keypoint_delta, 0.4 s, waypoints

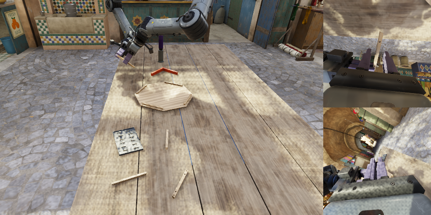R -252 413 1220, -13 0 -99, -57 82 8, 8. L -202 439 1203, -56 82 8, -14 1 -99, 36. Base. Camera 595, 0 54 84, 100 -1 0

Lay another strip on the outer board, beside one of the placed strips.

R500500500510485499490515501 L500500500505500535495500465 B500500500
